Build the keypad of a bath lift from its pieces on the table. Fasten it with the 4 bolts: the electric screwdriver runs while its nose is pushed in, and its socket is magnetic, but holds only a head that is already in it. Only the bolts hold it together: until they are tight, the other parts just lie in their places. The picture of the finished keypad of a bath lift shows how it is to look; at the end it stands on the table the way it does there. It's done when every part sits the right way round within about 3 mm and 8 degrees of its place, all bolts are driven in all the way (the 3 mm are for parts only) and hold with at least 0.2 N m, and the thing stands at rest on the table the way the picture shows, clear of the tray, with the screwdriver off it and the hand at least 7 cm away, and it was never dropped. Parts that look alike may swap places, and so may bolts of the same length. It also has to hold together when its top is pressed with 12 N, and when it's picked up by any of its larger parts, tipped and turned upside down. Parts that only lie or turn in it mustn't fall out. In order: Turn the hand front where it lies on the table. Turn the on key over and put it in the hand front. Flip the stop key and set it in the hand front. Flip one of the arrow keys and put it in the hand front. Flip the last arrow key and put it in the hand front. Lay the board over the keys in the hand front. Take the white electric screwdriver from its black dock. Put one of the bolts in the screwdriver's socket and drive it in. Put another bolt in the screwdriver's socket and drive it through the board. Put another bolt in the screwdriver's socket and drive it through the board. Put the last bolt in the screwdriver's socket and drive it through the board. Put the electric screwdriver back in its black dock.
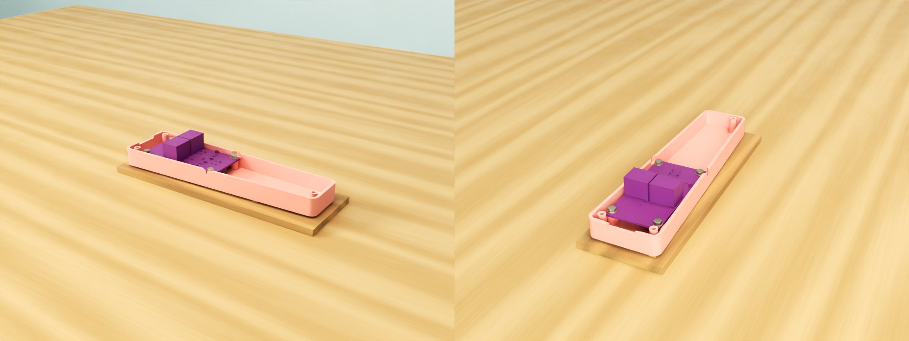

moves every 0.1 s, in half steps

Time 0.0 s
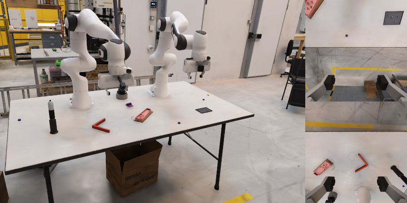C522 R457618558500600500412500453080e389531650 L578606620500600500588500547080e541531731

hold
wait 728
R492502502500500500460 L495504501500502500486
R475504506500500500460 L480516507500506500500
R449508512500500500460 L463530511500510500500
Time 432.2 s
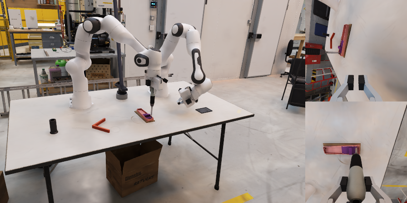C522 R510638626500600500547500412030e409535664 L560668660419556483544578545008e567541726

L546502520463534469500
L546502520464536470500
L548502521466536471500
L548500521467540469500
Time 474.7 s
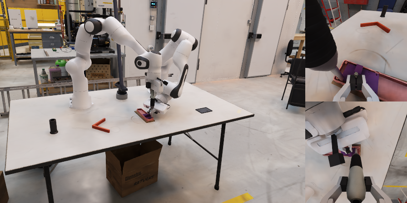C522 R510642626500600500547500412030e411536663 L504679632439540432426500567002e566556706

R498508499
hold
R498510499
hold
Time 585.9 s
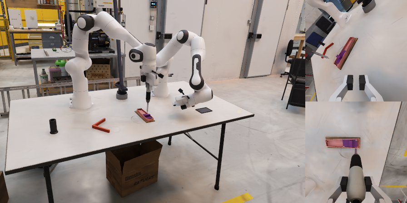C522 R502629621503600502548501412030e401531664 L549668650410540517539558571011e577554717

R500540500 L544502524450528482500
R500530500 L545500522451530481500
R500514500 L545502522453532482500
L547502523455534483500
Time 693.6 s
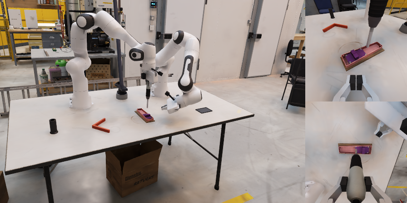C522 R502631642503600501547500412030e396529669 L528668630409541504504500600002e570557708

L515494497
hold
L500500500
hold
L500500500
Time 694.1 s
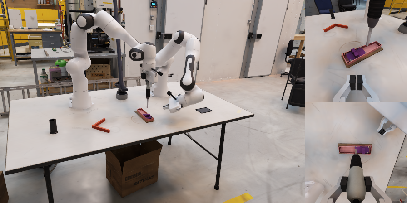C522 R502631642503600501547500412030e396529669 L530667630409541504504500600002e571557709

hold
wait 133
R493490496 L506496506499500495528
R480476491 L517490519496502486500
R462460478 L531482534493504473500
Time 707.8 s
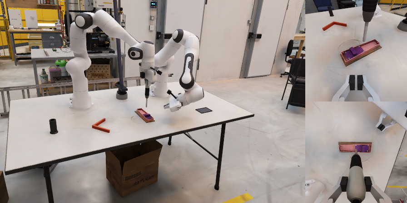C522 R500629641503600501548500412030e394528669 L531666632411545504505501600004e569554710

R445452463 L543476549493506461500
R431454448 L552468558491508453500
R423470438 L559468565491510448500
R419486432 L563466567490510446500
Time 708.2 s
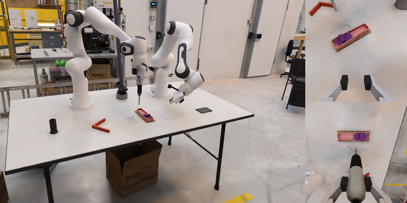C522 R484620629503600501548500412030e381526670 L543660645432573504511505599030e557539722

R419496429 L564466568490512446500
R420500427 L564464565493512445500
R421500426e459500495 L564464565493512445500
R424500425 L562464564494510448500
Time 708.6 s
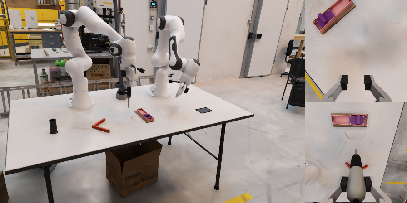C522 R468621614503600502548500412030e371525670 L557652659465594502521505598030e539528738

R425498426 L560466561494510450500
R423498429500500500500 L550470553495510458500
R422498431 L541476545498508464500
R417498435 L531482534498506471500e450500533
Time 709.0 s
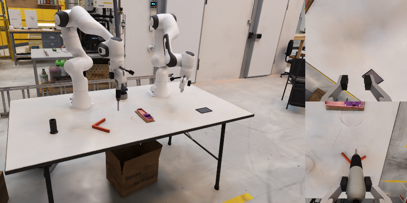C522 R452621599504600502548500412030e365525670 L566647669492600501528502596030e526525752

R412498441 L522488522499504481500
R407496445 L513494513500502488500
R407498450
R406498451 L502498501
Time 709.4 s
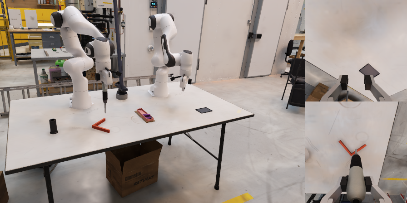C522 R435620589504600502548500412030e358526672 L569646672499600500529500596030e521526754

R406500454
R406498459
R403498464
R400498469500502500500
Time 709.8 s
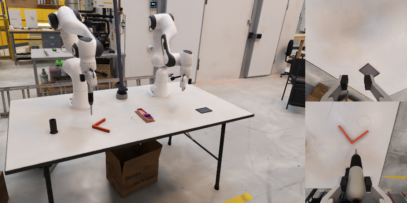C522 R412621579504600502548500412030e353527674 L569645672500600500529500596030e521526754

R397498474e467510517
R395498478
R395498478
R395500478
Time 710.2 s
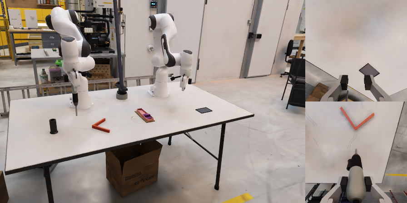C522 R390621574504600502548500412030e346529678 L569645672500600500529500596030e521526754

R394498479
R397496481500500500500
R402498482
R415500483
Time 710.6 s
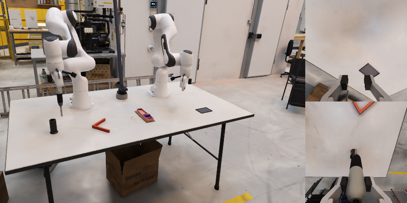C522 R369621570505600502548500412030e344530681 L569645672500600500529500596030e521526755

R427500485
R444500488
R461498491
R478498494
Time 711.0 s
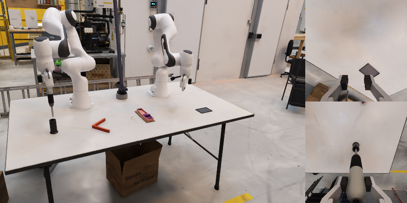C522 R359621568505600502548500412030e344530680 L569645672500600500529500596030e521526754

R489498498
hold
hold
hold
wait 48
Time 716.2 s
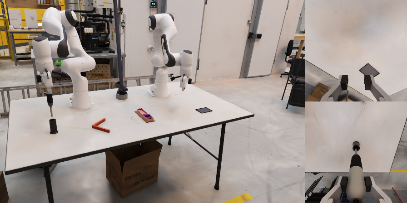C522 R358621568504600502548500412030e344530680 L569645672500600500529500596030e521526754

R500504500
R500518500
R501530498
R501534498
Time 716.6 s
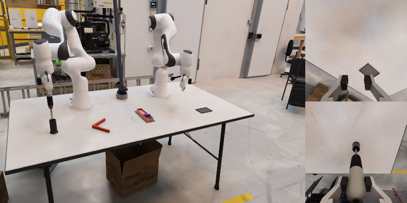C522 R358626568505600502548500412030e345530678 L569645672500600500529500596030e521526754

R501534498
R500536500
R502542501e510496476
R500550500
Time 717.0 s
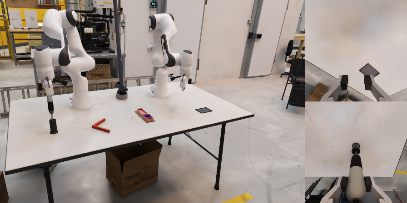C522 R358634568505600502548500412030e347529674 L569645672500600500529500596030e521526755

R498552499
R500546500
R498536499
R498526499
